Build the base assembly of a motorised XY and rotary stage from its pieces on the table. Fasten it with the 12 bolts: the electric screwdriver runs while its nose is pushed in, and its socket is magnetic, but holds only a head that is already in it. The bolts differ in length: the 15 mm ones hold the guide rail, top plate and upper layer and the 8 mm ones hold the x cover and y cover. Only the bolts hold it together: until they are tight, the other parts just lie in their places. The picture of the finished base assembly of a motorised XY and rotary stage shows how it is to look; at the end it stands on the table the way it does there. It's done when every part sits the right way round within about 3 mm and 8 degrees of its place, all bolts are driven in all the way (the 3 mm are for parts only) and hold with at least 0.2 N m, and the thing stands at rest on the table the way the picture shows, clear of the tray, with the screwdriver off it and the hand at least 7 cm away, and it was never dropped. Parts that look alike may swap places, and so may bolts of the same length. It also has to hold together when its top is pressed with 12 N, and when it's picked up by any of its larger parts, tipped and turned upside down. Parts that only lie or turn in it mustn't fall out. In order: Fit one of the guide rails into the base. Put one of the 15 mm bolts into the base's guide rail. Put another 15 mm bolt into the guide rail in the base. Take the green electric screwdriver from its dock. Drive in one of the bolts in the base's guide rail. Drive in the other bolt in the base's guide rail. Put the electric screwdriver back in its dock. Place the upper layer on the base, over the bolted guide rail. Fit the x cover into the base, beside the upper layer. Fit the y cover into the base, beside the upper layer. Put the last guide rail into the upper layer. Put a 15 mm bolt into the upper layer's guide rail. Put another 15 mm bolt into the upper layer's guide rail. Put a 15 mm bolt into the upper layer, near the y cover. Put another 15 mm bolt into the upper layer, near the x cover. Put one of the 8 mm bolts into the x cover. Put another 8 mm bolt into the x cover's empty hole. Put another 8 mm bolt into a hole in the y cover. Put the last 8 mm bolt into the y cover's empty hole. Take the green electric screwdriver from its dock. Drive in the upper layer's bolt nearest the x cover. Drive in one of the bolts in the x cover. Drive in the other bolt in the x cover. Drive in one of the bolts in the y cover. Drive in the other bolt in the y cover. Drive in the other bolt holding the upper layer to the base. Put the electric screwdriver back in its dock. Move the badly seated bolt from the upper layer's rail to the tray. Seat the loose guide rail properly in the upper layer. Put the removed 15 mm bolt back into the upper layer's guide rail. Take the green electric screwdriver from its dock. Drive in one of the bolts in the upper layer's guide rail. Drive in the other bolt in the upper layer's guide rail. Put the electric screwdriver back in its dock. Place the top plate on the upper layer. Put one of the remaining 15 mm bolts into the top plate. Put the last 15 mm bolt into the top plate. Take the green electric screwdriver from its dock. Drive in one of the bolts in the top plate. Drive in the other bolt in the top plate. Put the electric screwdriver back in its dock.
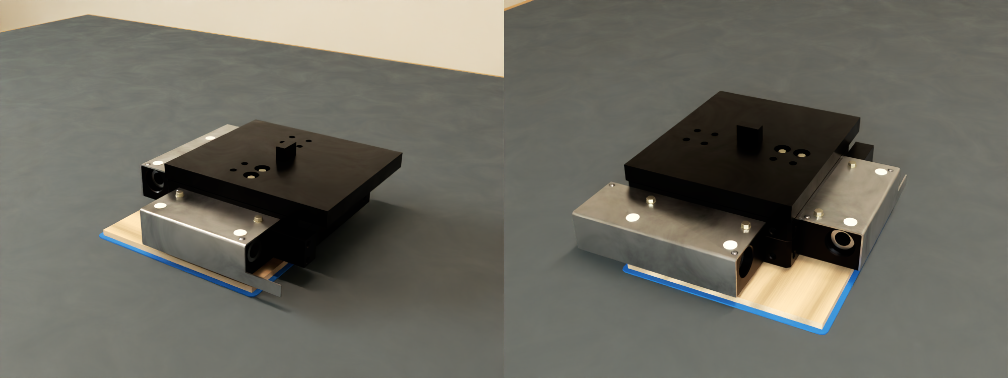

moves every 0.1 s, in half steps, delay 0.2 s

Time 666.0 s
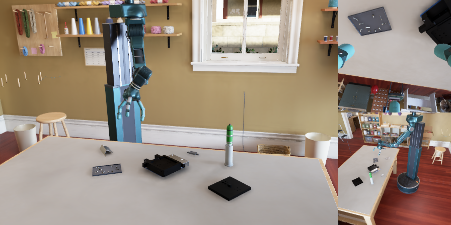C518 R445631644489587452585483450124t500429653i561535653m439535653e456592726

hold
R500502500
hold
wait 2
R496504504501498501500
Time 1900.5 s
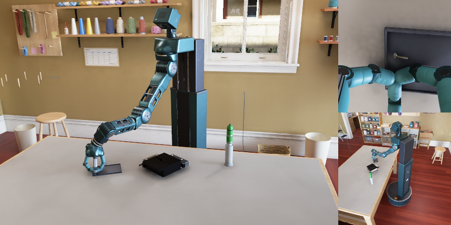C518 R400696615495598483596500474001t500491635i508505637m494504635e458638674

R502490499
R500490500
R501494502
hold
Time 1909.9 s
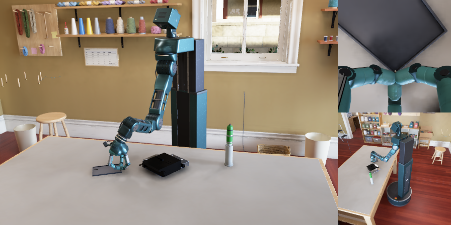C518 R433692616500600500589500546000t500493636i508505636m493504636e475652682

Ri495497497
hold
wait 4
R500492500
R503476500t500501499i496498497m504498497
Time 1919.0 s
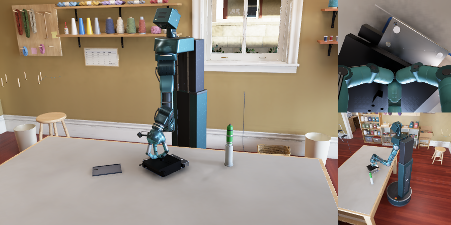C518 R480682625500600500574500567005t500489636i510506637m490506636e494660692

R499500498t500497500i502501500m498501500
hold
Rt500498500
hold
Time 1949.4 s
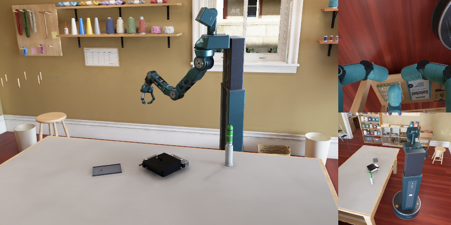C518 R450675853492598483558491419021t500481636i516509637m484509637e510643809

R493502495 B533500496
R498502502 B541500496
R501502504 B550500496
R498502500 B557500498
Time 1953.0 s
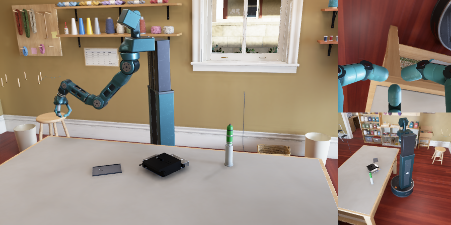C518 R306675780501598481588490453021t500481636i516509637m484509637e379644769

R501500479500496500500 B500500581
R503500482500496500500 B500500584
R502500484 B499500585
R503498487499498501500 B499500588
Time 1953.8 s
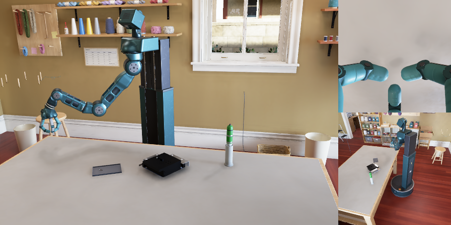C518 R317675704510598483600491503021t500481636i516509637m484509637e386644731

B500500590
B500500589
R497500503 B500500588
R496500506 B500500587
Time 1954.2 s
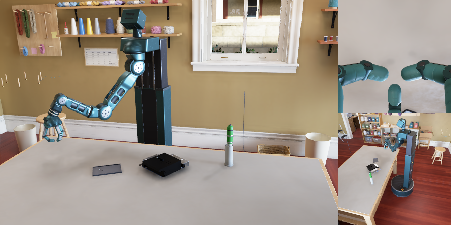C518 R338675669514598487595491529021t500481636i516509637m484509637e397645714

R493500506500502500500 B499500583
R491500508 B499500580
R489500510500504500500 B500500577
R489498509 B500500574
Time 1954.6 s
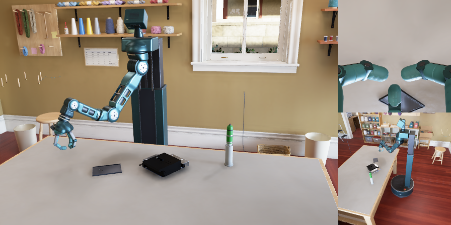C518 R363675644517598490586491551021t500481636i516509637m484509637e410644702

R486500509500504500500 B500500569
R482500510 B500500564
R479500513500504500500 B500500559
R477498510500504500500 B500500554
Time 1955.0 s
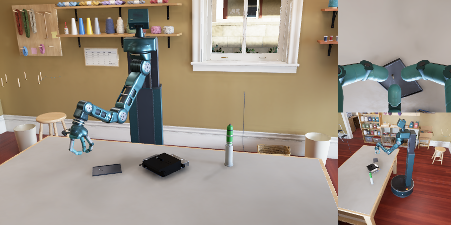C518 R388675629518598494574491566021t500481636i516509637m484509637e423644694

R478500509500506500500 B500500549
R476500510500506500500 B500500543
R475500511500506500500 B500500538
R473500509500504500500 B500500531
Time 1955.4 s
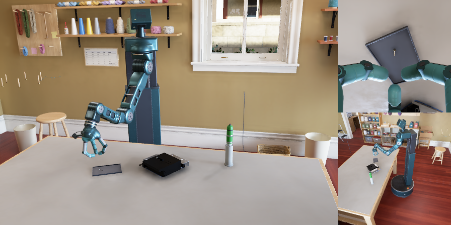C518 R405675621519598496565491575021t500481636i516509637m484509637e432644691

R473500509500506500500 B500500525
R468500509500506500500 B500500518
R467498510500506500500 B500500512
R467500510500506500500
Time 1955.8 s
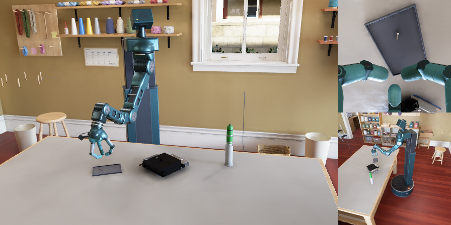C518 R413675619519598497561490578021t500481636i516509637m484509637e436644690

R471500509500506500500
R476500508500506500500
R483500507
R490500503
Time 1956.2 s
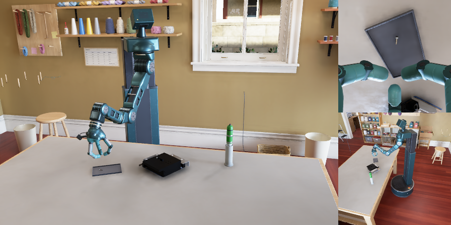C518 R409675620519598497563490577021t500481636i516509637m484509637e435643690

hold
hold
hold
hold
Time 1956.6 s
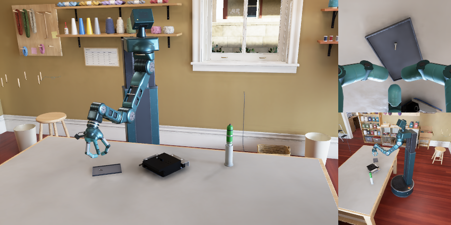C518 R407675621519598496564490576021t500481636i516509637m484509637e434643690

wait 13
R500506500
R499524504
R497544508
R495562509500502500500
R495568507
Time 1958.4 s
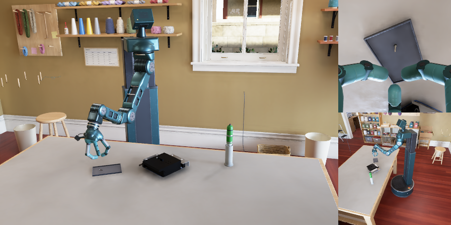C518 R407678621519598497564490576021t500481636i516509637m484509637e434644691

R498562506
R499542502
R500520500
R500506500
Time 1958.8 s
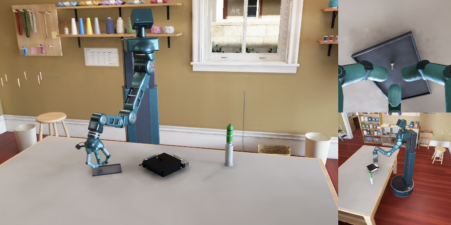C518 R406690622519598497565490576021t500481636i516509637m484509637e435647695

hold
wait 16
R500502500500502500500t500505500i495497500m505497500
R499506497500504500500
R499510496500506500500t500501499i499499499m501499499
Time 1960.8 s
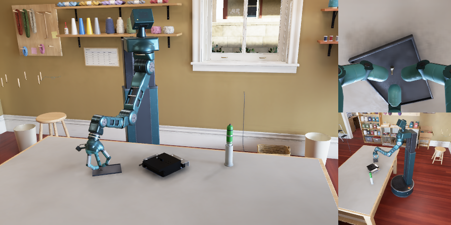C518 R406692622519598496565490576021t500481636i516509637m484509637e436648695

R499514496t500503498i497498497m503498497
R499514497500504500500t500504498i496498497m504498497
R498512499t500504499
R500508500
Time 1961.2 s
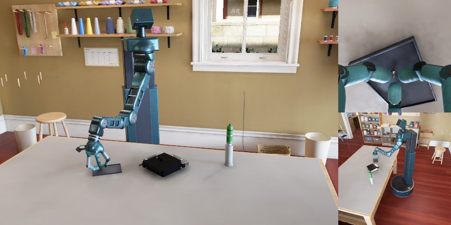C518 R406694622519598496567490573013t500485636i513507636m487507636e436648695

R500504500t500498502i502501502m498501502
hold
hold
hold
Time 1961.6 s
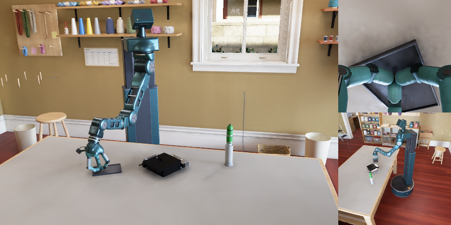C518 R406696622519598496568490573005t500489635i509505634m491505634e436648695

hold
R500502500
hold
R500504500
hold
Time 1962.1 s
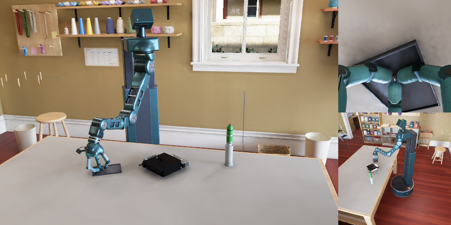C518 R406696621519598496568490573010t500487636i511507636m489507636e436648695

hold
R500504500t500502501i499499501m501499501
Rt500505501i496498501m504498501
Rt500505500
Rt500502500i496498500m504498500
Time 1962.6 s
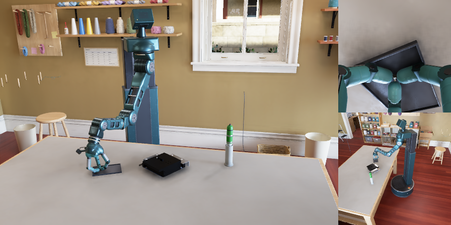C518 R405696621519598495568490573008t500488636i511506636m489506636e436648695

Rt500499499i500500499m504498500
Ri500500499m504498500
Rt500503499i497498498m501500500
Rt500505498i494497496m502499498
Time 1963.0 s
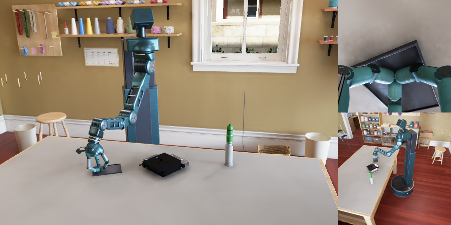C518 R405696621519598495568491573002t500490637i509505637m494504635e436648695

hold
hold
hold
hold
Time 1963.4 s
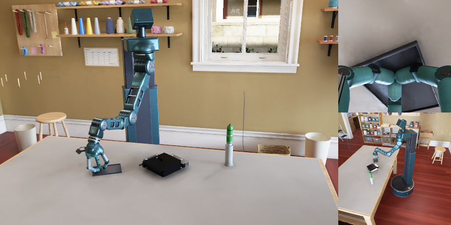C518 R405696621519598495568491573001t500491636i509505637m494504635e436648695

R502500501
R502496501
R502490501
R500488500
R500490500
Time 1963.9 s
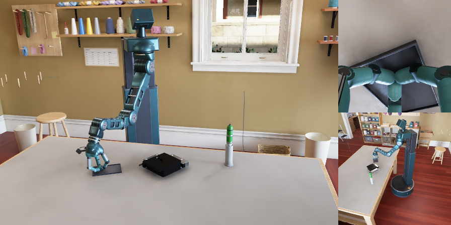C518 R406696621519598496568490573000t500492636i508505637m494504635e436648695

hold
hold
hold
hold
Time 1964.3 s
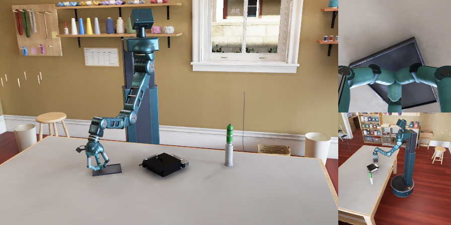C518 R406694622519598496568490573000t500492636i508505637m494504635e436648695

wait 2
R502498501499500502500
R509488499502504505500m503499498
R520482498505508510500
R536484494507514517500
R549492494511518523500
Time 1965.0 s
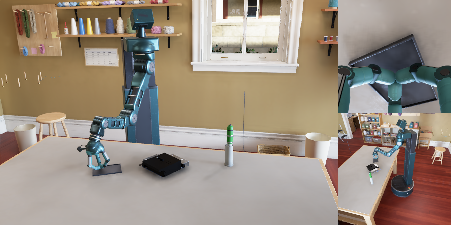C518 R407693621516599496569491571000t500492636i508505637m494504635e437648695

R558494491512522527500
R560494491513522530500
R560498491513522530500
R558498493513522528500m503499498
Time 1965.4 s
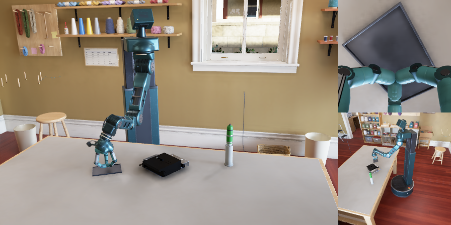C518 R416691620500600502579499561000t500492636i508505637m494504635e445648692

R549498492510520525500i495498497m503499498
R541504493508516520500i495498497m503499498
R527516495506508513500i495498497m503499498
R517524495504504506500i495498497m503499498
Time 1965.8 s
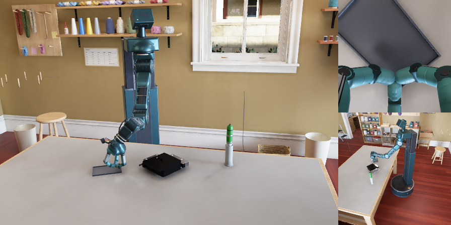C518 R426690619482598511586511549000t500492636i508505637m494504635e456646687

R508522496m503499498
R505514498m503499498
R505506498m503499498
R505502498m503499498
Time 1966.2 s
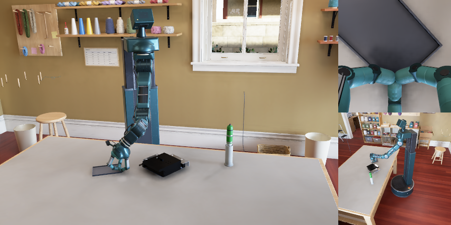C518 R429694618478597514587513547000t500492636i508505637m494504635e459643684

R506500496i495498496m503499498
R506500496i495498496m504499498
R505498498i495498496m504499498
R505496498498500499500i495498496m503499498
